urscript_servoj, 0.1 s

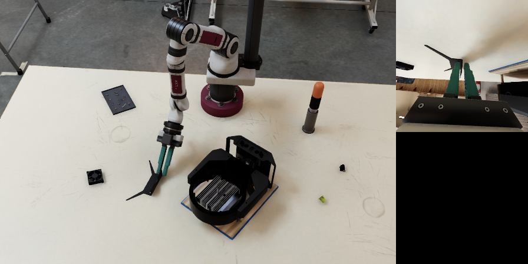R joints 33 46 135 149 54 164, 384 -186 22, 68 -19 -71, 27 96 -1, 10. Camera 1338 30 1267, -68 -6 -73, -9 100 0
servoj([0.5707, 0.8106, 2.3606, 2.6066, 0.9473, 2.8703])
rq_move(223)

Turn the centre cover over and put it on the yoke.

servoj([0.5664, 0.8184, 2.3518, 2.6113, 0.9465, 2.8710])
